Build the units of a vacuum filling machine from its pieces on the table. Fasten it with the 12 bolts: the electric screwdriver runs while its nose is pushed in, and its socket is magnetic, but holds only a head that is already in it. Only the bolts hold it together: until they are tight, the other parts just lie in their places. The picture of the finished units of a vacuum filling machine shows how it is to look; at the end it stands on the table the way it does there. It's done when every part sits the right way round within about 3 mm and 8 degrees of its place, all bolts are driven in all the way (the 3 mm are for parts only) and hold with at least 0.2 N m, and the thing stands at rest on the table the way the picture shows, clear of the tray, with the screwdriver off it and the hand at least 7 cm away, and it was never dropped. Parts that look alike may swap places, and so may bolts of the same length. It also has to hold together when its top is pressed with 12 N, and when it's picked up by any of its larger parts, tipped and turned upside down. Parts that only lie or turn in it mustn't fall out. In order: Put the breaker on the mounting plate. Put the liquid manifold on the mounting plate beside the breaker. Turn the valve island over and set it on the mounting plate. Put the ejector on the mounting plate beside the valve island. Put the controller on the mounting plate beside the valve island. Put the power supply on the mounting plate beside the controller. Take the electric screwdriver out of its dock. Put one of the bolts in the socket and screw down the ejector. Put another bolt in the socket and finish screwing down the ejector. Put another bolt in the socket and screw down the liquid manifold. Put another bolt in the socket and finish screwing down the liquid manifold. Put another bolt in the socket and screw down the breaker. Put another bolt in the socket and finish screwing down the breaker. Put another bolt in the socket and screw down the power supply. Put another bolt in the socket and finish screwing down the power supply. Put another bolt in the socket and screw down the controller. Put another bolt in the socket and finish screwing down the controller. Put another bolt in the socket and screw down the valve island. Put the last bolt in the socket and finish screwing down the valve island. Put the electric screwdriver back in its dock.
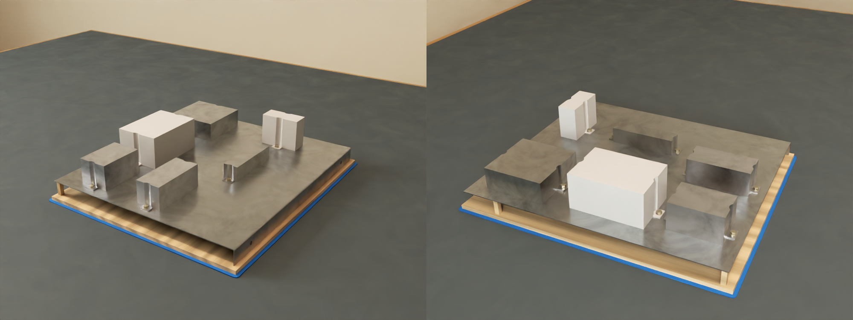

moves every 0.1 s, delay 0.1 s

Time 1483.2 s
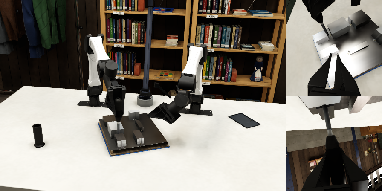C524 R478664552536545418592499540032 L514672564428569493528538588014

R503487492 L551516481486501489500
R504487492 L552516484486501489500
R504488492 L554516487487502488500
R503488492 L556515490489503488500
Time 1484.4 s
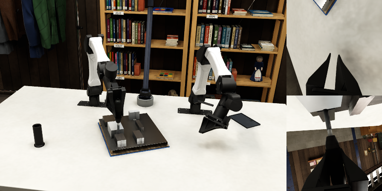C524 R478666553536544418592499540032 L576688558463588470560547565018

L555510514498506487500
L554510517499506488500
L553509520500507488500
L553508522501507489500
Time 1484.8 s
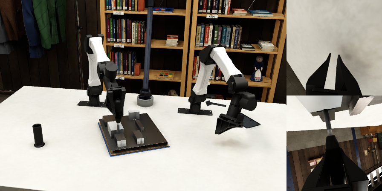C524 R478666553536544418592499540032 L596692564476593471572537559018

L552507526502508489500
L551507529503508489500
L549505533504508490500
L547503535504508491500
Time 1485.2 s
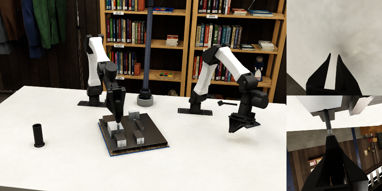C524 R478666553536544418592499540032 L615694574486596476581524553018

L545502537505509492500
L543502539506509492500
L541501542506509493500
L539501544507509494500
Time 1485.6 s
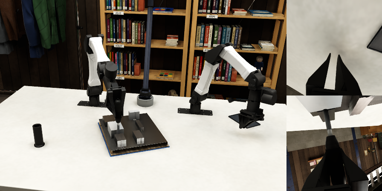C524 R478666553536544418592499540032 L632694589494599484589512544018

L536501546507510495500
L534500548508510495500
L531500548508510496500
L528500547508510498500
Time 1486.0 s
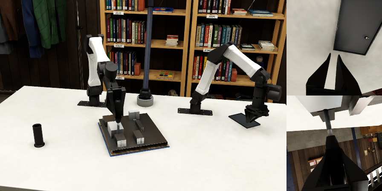C524 R478666553536544418592499540032 L645695607500600494594502533018

L525501546508510499500
L519504539507508500500
L511509524504505499500
L504512511
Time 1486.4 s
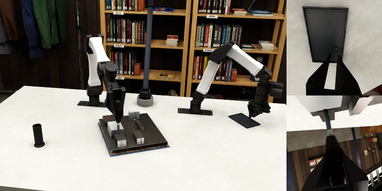C524 R478666553536544418592499540032 L652696621501600503597499524018

L501510503
hold
L500503500
hold
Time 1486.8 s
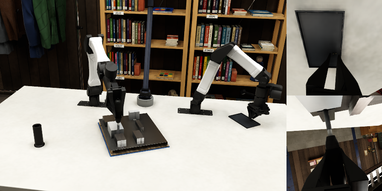C524 R478666553536544418592499540032 L652698621501600503597498523018

hold
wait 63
L501501500
L501503499500502500500
L501505498500503500500
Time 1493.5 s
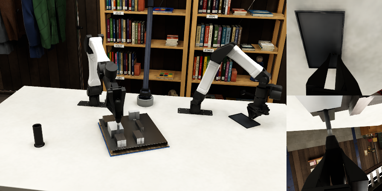C524 R478666553536544418592499540032 L652699621501600503597499523018

L501506499
L500506499
L500505500
L500504500
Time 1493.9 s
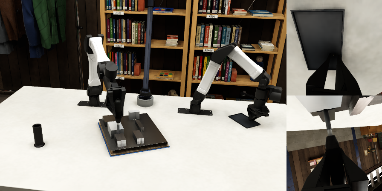C524 R478666553536544418592499540032 L652701621501600503598499521018

L500505499
L500506499
hold
hold
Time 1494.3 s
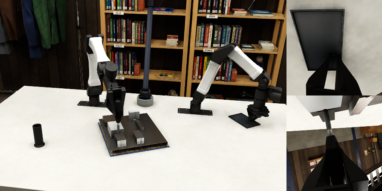C524 R478666553536544418592499540032 L652701621501600504598498521018

L500505498499501501500
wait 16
R499503502 L500504498
R498506503502500501500 L499502501499499501500
R498510504504500501500 L498500503499497501500
R496519509508500502500 L498500503499497501500
R495527514511500504500 L498501502
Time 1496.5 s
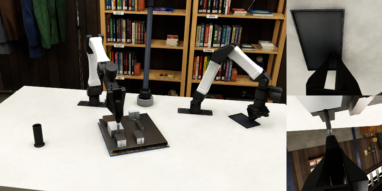C524 R477666553536544418592499540032 L652701622501600503597499523018

R494532517513500505500 L499502502
R493534519514500505500 L498502502501499501491
R493534520
hold
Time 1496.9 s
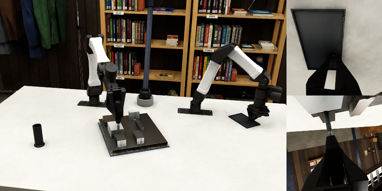C524 R477668553536545418592499540032 L653701622502600502597498523010

hold
L496501502
L496500502
L495499502
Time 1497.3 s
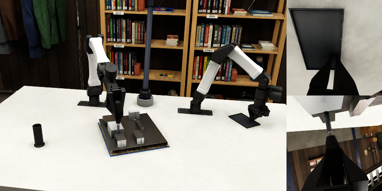C524 R477668553536545418592499540032 L653701622502600502597498523010

L488500502
L484501503500500501500
R493532519 L487501503
L493502501500500500507
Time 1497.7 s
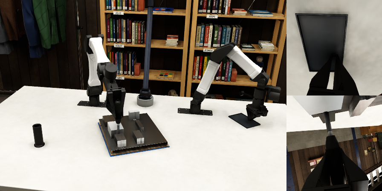C524 R477668553536545418592499540032 L649701623500600503597499523010

L497502500
hold
hold
R493532519
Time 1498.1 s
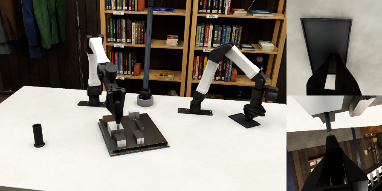C524 R477668553536545418592499540032 L648701623500600503597499523017

hold
R494532519
L500498499
R493532519 L499495500
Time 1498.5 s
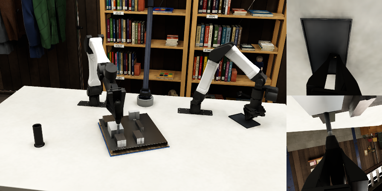C524 R477668553536545418592499540032 L648701623500600503597499523017

L499491500500499500500
R493532519 L500489500500497500500
L501492501500491500500
L501496501500485500496
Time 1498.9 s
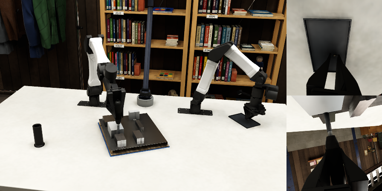C524 R477668553536545418592499540032 L648698623500600503597499526017

L501499501499481500500
L501500500499480499500
R494532519 L500500500500479499500
L500500499500479500500
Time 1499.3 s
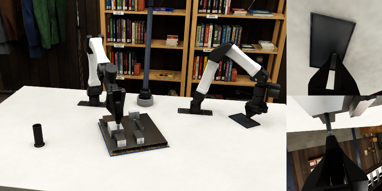C524 R477668553536545418592499540032 L648698623500600503588498548013

R493532519 L500500500500479500500
L501500500500479500500
R493532519 L501500500500479499500
L501500500500480499500
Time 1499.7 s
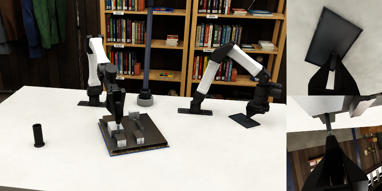C524 R477668553536545418592499540032 L648698623500600503571498570013

L500500501500480500500
L500500501500479500496
R493532519 L500500501500479499500
L500500500500479499500
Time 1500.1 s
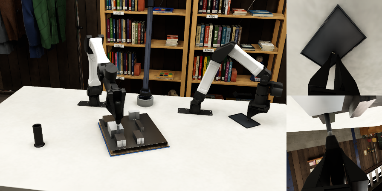C524 R477668553536545418591500540032 L648698623500600503551498586009

L501500500500479500500
R493532519 L501500500500480500500
L501500500500480499500
L501500500500479499500
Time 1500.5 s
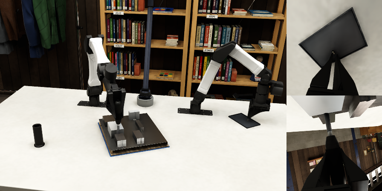C524 R477668553536545418591500540032 L649698623500600503526497596009

L501500500500479499500
L501499501499479499500
L501499500499480499500
L501500500500481499500
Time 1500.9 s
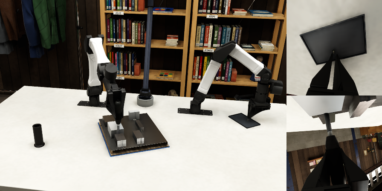C524 R477668553536545418591500540032 L649697624501600502500498600009

L501500500500483499500
L501500500500486500500
L500500500500491500500
L500500500500495500500
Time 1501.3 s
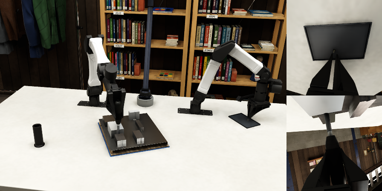C524 R477668553536545418591500540032 L649697624501600502479498598009

hold
hold
hold
hold
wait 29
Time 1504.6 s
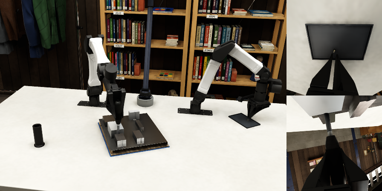C524 R477668553536545418591500540032 L649698624501600502477498597009

hold
hold
hold
hold
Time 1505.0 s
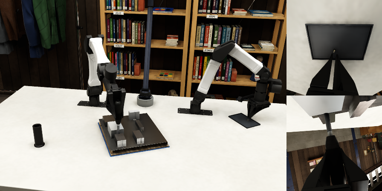C524 R477668553536545418591500540032 L649698624501600502477498597009

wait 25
L500501500
L500503499
L501506499501499499500
L501508499
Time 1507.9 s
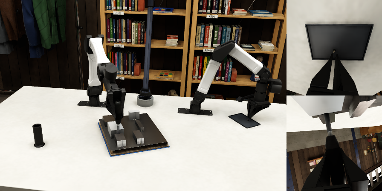C524 R477668553536545418591500540032 L649698623501600502477498597009

L501508500
L500507500
L500506500
L501505500
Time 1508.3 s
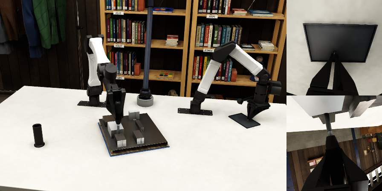C524 R477668553536545418591500540032 L649701623501600503476497597009

L501504500
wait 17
L500501500
L500500500
L499499501
hold
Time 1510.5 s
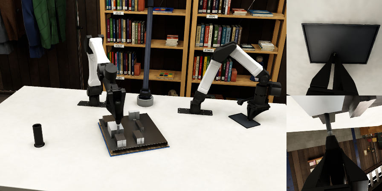C524 R477668553536545418591500540032 L649702623501600503476497597009

L500499500500500500491
hold
hold
L500500500
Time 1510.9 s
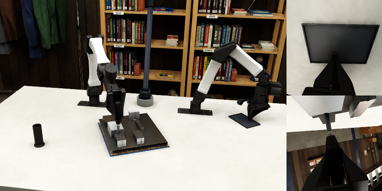C524 R477668553536545418591500540032 L649702623501600503476497597001

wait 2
L500499500
L499497500
L500495500
L500493500
L500492500
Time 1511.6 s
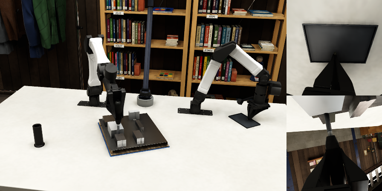C524 R477668553536545418591500540032 L649700623501600503476497597001

L500493500
L500496500
hold
L500499500
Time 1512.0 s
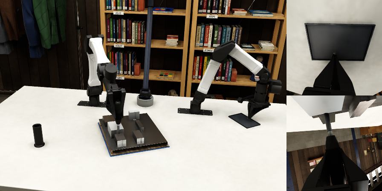C524 R477668553536545418591500540032 L649698623501600503476497597001

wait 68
R493530518 L499498500
R495519513510501503500 L499493500
R497506506505501501500 L499488498
R499495500500501500500 L498482488498502501500
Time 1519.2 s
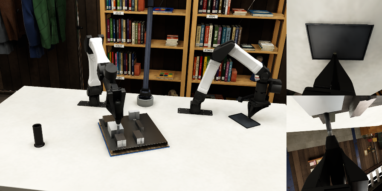C524 R477667553536544418592499540032 L649696623501600503476497597001

R502487495496500498500 L495480475497504501500
R501485493495501498500 L490484462495507502500
R502483494 L484491452494509503500
R501481494 L479495448493510504500
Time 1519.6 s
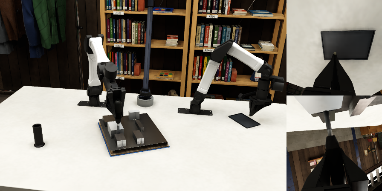C524 R477665552536544418592499540032 L645691608498600496486504599001

R501479495 L476497447493510505500
R502479495495500498500 L471497449493510505500
R502478495 L468498451494510505500
R502473496 L465497453494510506500
